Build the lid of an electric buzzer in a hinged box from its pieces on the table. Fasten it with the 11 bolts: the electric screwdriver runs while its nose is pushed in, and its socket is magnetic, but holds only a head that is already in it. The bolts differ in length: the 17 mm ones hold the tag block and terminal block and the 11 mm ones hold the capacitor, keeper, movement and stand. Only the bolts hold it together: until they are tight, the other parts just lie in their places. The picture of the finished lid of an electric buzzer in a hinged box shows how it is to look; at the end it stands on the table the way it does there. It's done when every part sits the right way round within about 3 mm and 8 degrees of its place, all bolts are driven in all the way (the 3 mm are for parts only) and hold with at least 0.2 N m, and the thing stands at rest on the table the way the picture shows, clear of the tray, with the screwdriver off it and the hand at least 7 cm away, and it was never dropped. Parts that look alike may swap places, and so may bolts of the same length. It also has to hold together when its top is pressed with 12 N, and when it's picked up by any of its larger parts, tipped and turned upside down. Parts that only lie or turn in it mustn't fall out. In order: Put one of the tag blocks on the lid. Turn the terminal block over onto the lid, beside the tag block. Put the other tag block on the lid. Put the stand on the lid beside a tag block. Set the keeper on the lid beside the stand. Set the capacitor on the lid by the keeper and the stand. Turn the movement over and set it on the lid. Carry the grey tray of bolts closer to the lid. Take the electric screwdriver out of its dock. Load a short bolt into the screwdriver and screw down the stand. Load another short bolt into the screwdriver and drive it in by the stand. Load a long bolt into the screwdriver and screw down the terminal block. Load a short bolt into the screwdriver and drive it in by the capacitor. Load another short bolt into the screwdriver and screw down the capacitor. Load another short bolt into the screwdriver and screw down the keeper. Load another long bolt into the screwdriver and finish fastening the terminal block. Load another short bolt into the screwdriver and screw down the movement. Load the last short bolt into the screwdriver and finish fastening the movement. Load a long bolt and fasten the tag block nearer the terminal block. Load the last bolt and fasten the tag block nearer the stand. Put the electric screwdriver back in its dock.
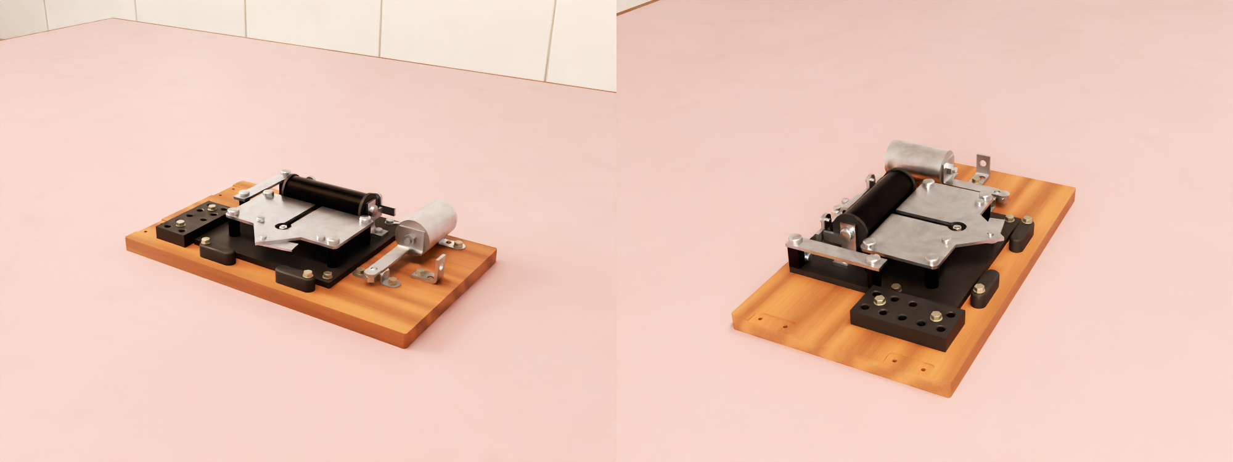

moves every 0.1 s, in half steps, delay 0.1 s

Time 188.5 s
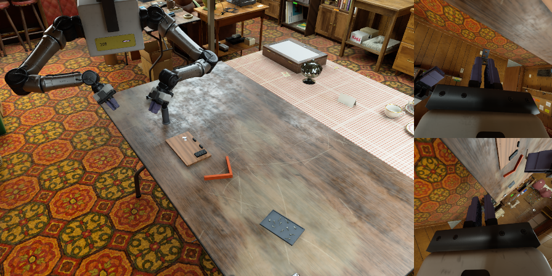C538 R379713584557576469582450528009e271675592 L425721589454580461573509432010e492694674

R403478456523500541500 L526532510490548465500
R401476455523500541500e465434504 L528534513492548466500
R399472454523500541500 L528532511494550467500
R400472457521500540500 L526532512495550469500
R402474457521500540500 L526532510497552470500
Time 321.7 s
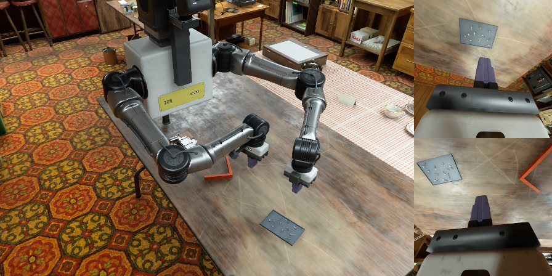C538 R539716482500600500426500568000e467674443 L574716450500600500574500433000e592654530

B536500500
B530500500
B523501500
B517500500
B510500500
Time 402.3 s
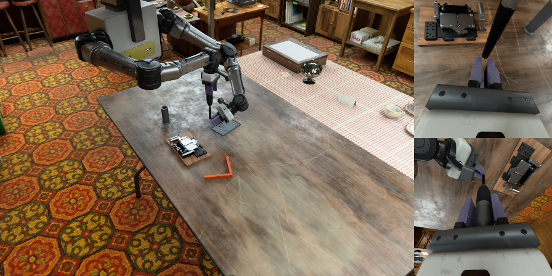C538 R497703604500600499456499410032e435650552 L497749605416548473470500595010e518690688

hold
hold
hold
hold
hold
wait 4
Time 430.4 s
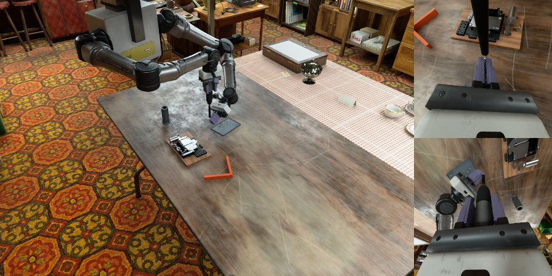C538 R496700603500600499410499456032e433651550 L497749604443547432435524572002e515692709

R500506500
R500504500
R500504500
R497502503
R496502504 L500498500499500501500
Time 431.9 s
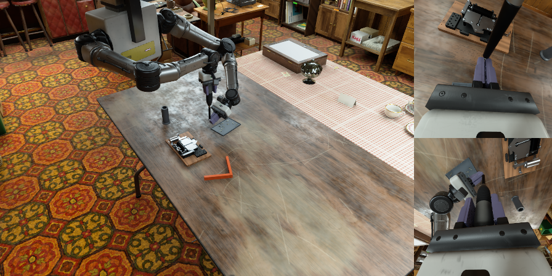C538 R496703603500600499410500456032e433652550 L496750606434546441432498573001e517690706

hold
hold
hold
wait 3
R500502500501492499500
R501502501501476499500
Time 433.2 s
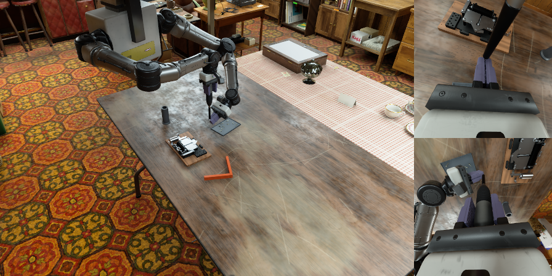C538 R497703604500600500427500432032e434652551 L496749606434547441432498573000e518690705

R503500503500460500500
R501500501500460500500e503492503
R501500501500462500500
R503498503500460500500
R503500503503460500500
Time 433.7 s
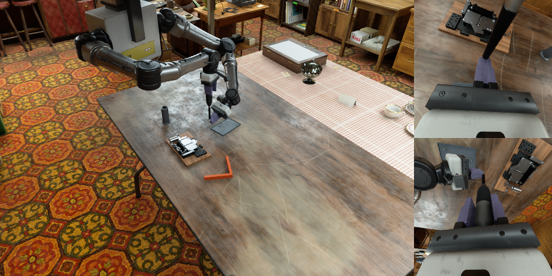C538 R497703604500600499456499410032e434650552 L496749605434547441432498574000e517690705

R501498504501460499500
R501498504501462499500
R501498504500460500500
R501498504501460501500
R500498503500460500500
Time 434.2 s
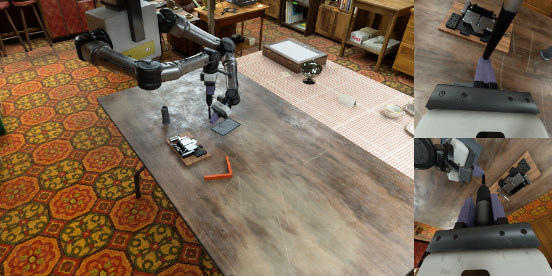C538 R497703605500600499491499400032e435651552 L496749606434547441432498574000e517690705

R500498503501462499500
R500498503503462500500
R500498503501462501500
R498498504500472500500
R499498501503496500500e500494500
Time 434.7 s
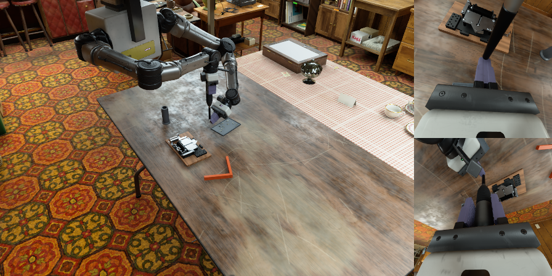C538 R497703606500600499527499404032e435651553 L496749606434546441432498574000e517690705

R500498500503508500500 Le500504503
R501498499501508501500
hold
hold
hold
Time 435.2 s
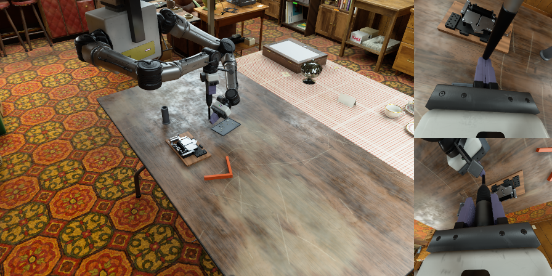C538 R496703606500600499527499404032e435651552 L496749606434546441432498574000e517690706

hold
hold
hold
hold
hold
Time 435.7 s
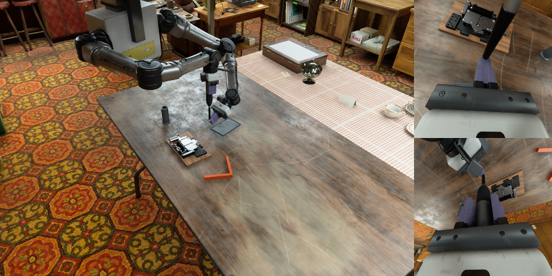C538 R497703606500600499527499404032e435651553 L496749606434546441432498574000e517690706

R500498500501506501500
R499498499501520501500e499494499
R499498496501534501500
R499498496500540500500
R499500496501540501500
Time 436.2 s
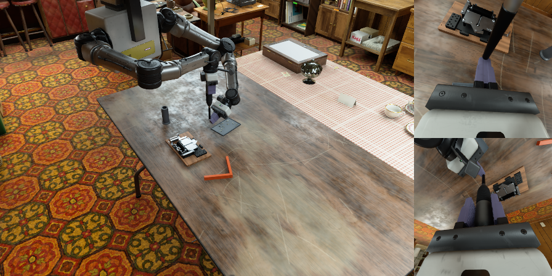C538 R497703606500600500514499401032e435650552 L496749606434546441432498574000e517690705

R500498497501540501500
R500498497501540501500
R500498497500540500500
R499498499500530500500
R500498500500508500500
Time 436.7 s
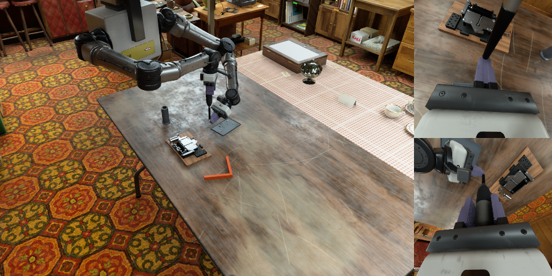C538 R497703605500600500477500403032e434651552 L496749606434547441432498573000e517690705

R500498500500492500500 L500500500
hold
R500498500
hold
hold
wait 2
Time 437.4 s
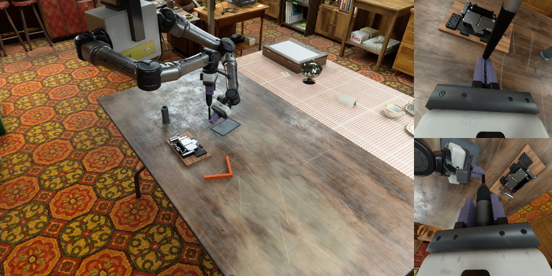C538 R497703605500600500476500403032e434651551 L496749606434546441432498573002e517690705

hold
hold
hold
L500500500500500500514
L500502500500500500510
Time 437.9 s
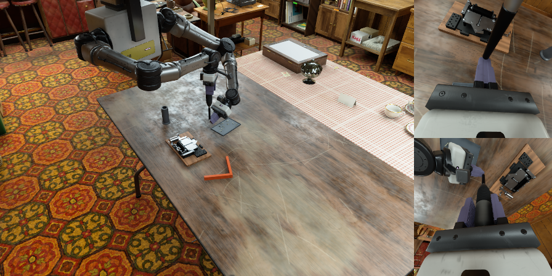C538 R497703605500600500476500403032e434651552 L496749606434546441432498573000e517690705

hold
hold
hold
hold
hold
hold
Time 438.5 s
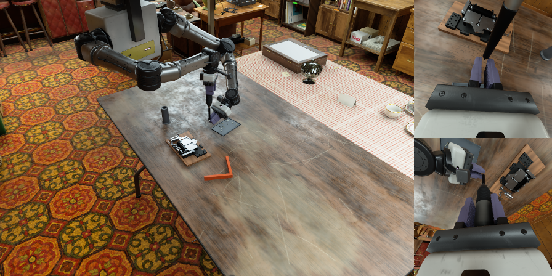C538 R497703605500600500476500403032e434651551 L496750606434546441432498573010e517690705

hold
hold
hold
hold
hold
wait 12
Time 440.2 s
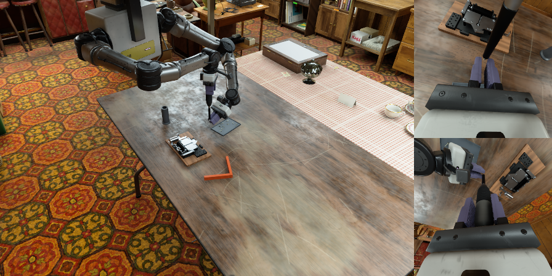C538 R497703605500600500476500403032e434651551 L496750606434546441432498573010e517690705

hold
hold
hold
hold
hold
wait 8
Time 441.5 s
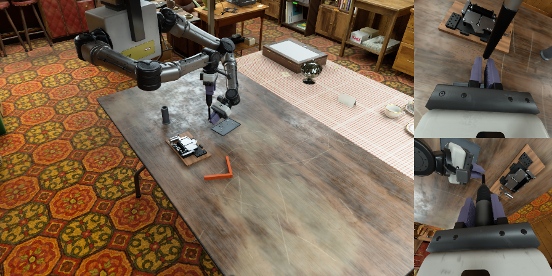C538 R497703605500600500476500403032e434651551 L496750606434546441432498573010e517690705

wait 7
R500494500 L501498501
R496476498 L514490512
R487462495 L528482524499504496500
R455478487 L533486524498514480500
R420506476 L531496518497526467500
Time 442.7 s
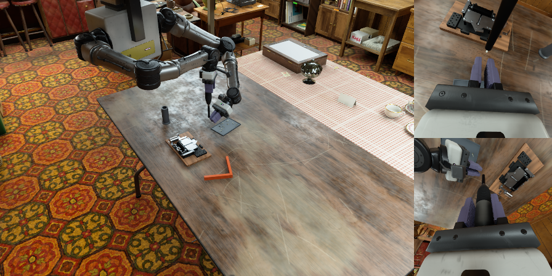C538 R495699604500600500476500403032e434649550 L499748608434547441433499574010e518688707

R399526468 L524502511496536460500
R399530469 L522506509496540457500
R396532471 L521508508496542457500
R400536473e435514448 L521508508496544460500
R427546481 L521508508497548462500
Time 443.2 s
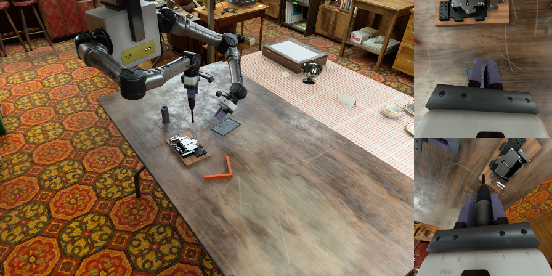C538 R472704597501600500476500403032e419653535 L506748611439567458462521590010e521682704

R458558490 L524506508498550463500
R480560497 L525506509500550467500
R493552498 L524506508501550472500e512480466
R500538497 L522506509502552473500
R501526499 L524504508504554475500
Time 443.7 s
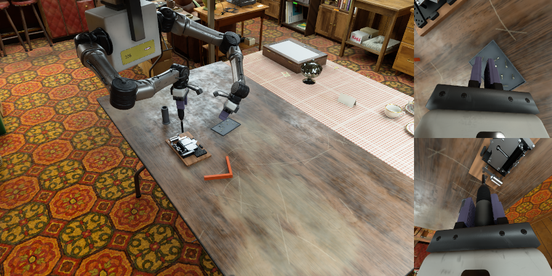C538 R461718595500600500476500403032e411660530 L511750614449584482512527595010e524677696

R501512501 L522504509505556476500
L524504508506556478500
R500498500 L524504508508556482500
L524504508510556485500e501484458
L524504508510556488500
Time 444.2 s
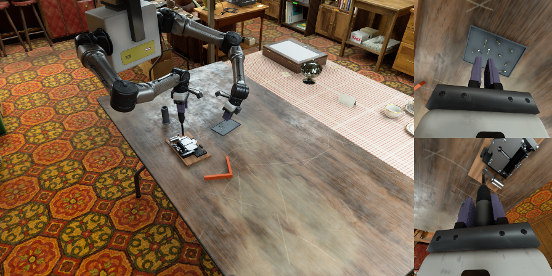C538 R461722595500600500476500403032e411663531 L517751616465593508561516577010e525674687

L524502508512558489500
L525502509514558492500
L524502508519556494500
L524504508519554496500
L521508508518552499500e493494457
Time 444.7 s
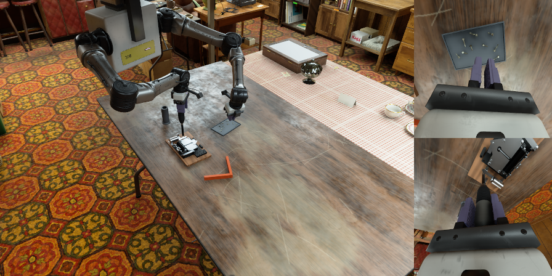C538 R461722595500600500476500403032e411663531 L524752618484593533593503537010e525672676

L517522509516540499500
L510532507511526500500
L505534509506512500500
L503526506
L500514503
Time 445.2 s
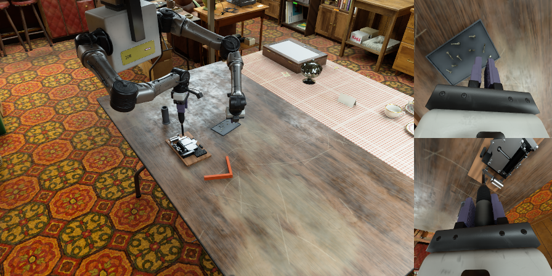C538 R461722595500600500476500403032e411663531 L527758620496588547600500507010e522673668

hold
hold
hold
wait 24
R500500500
R503502500
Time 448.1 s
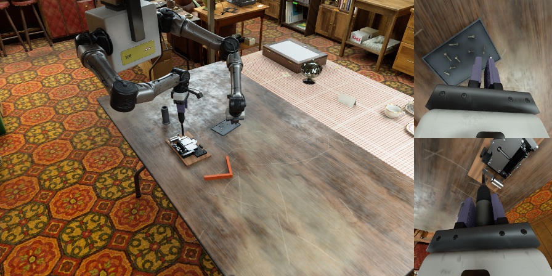C538 R461722595500600500476500403032e411663531 L527759621497588547600500507010e522674668

R503502500
R500504500
R499506499
R499508499
R500506500
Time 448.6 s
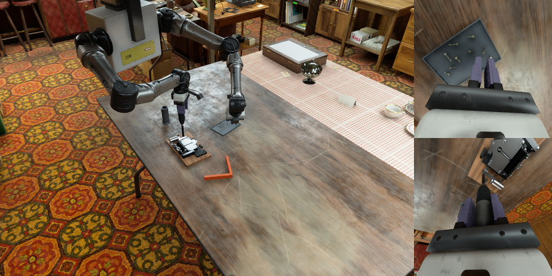C538 R461723594500600500476500403032e411663531 L527759621497588547600500507010e522674668

R500508500
R500498500
hold
hold
hold
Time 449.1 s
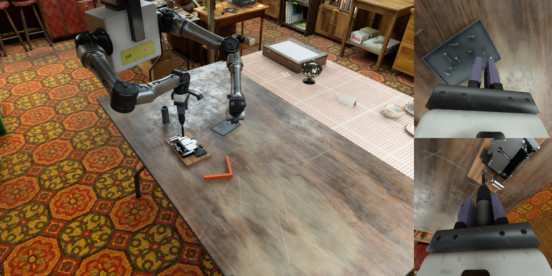C538 R461724594500600500476500403032e411664531 L527759621497588547600500507010e522674668

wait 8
R504500502
hold
R504500502
R500500500
R494500500
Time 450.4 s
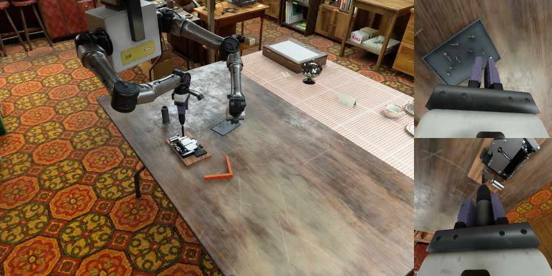C538 R462724595499600499476499403032e411664531 L527759621497588547600500507010e522674668

R490500498
hold
hold
R501500504
R503500506
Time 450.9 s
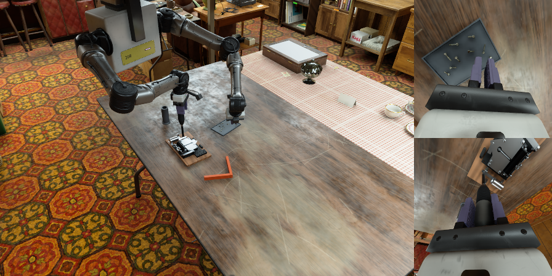C538 R461724594502600500476500403032e410664530 L527759621497588547600500507010e522674668

hold
hold
R502500496
R503500492
R502500493
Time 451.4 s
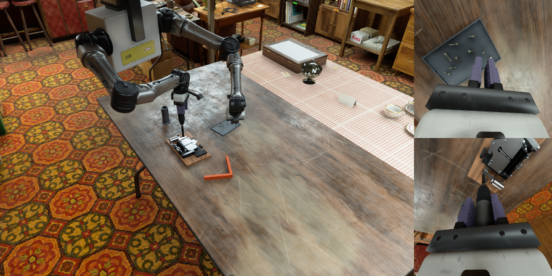C538 R461724595501600499476499403032e411664531 L527759621497588547600500507010e522674668

hold
R499500501
R498500504
hold
hold
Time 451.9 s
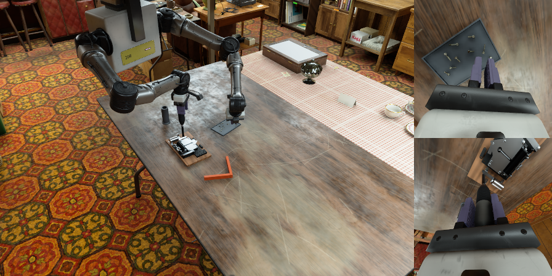C538 R461724594501600500476500403032e410664531 L527759621497588547600500507010e522674668

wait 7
R499500501
R496500501
R494500503
hold
R501500499
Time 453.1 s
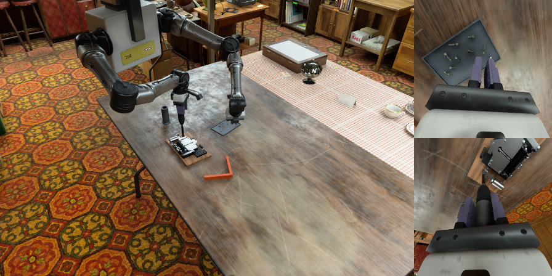C538 R461724595501600499476500403032e410664531 L527759621497588547600500507010e522674668

R507500496
R507500496
hold
R500500497
R494500497
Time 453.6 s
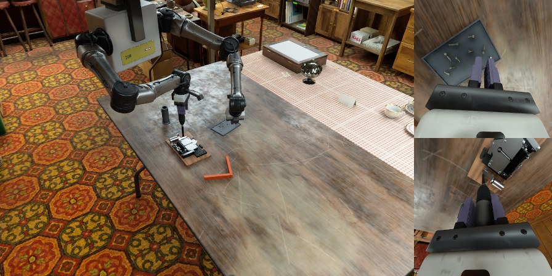C538 R462724594500600500476500403032e411664531 L527759621497588547600500507010e522674668

R494500497
hold
R501500501
R504500507
R504500507
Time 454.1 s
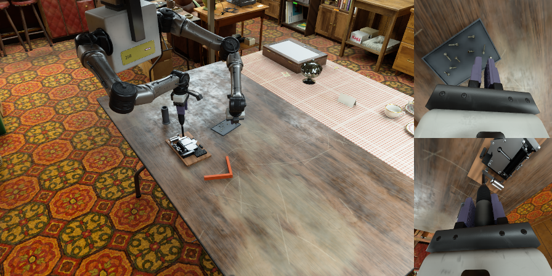C538 R461724594501600501476501403032e410664530 L527759621497588547600500507010e522674668

hold
R500500500
R499500499
R499500499
hold
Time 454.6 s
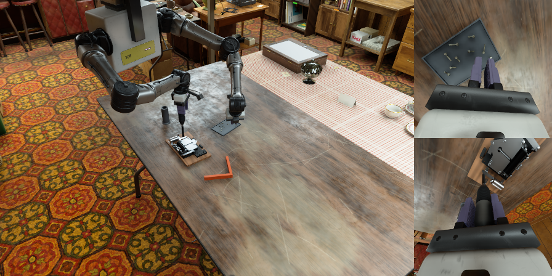C538 R461724595500600499476499403032e411664531 L527759621497588547600500507010e522674668

hold
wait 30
R500508500
R500514500
R500516500
hold
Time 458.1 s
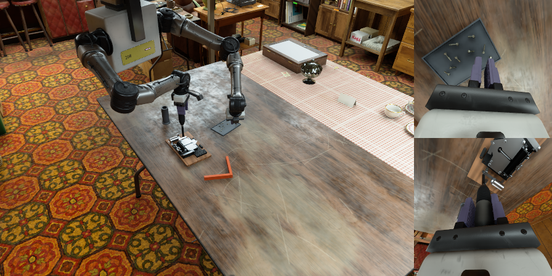C538 R461725594500600500476500403032e411665531 L527759621497588547600500507010e522674668

hold
hold
hold
R497510500
R499512501 L500504514
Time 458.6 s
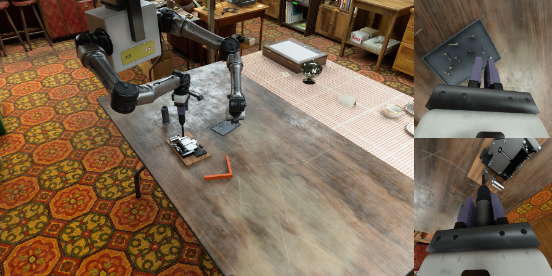C538 R461725594500600500476500403032e411665531 L527759621497588547600500507010e522674668

L498508530
L497512544
L496514545
L496516539
L496518531
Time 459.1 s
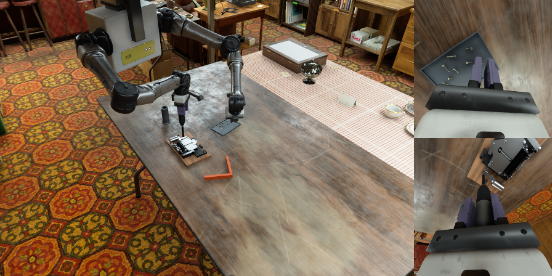C538 R461725595500600499476499403032e411665531 L527761628497588547600500507010e523675674

L498518518
L498516510
L499512501
R499510499 L500508500
L500504500
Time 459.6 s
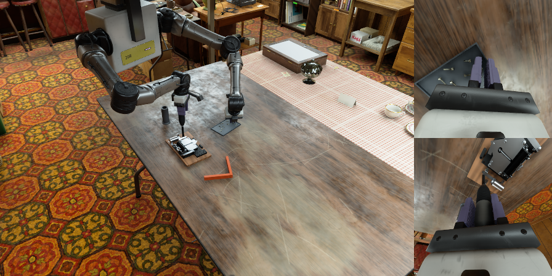C538 R461726595500600499476499403032e411665531 L526766632497588547600500507010e523677677

R497512500
R499512501 L499504501500500500490
hold
hold
hold
